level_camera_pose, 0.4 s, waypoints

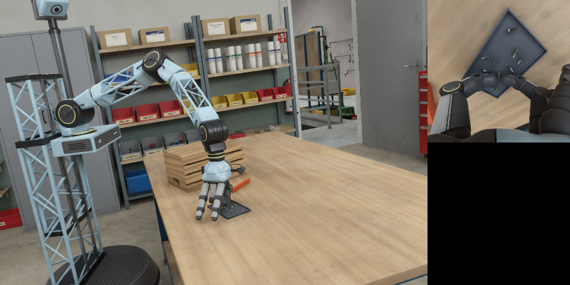R -33 483 1171, -2 100 -3, -44 -4 -90, 6, tips 0 -16 158, 30 125 157, 0 14 160, -30 122 159. Base. Camera 1250, -3 20 98, 99 13 0
R492621543498600497456496410006t500500500i500500500m500500500r500500500 B500500500

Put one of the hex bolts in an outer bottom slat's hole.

R492621543498600497455496411000t500503500i500499500m500495499r500503497
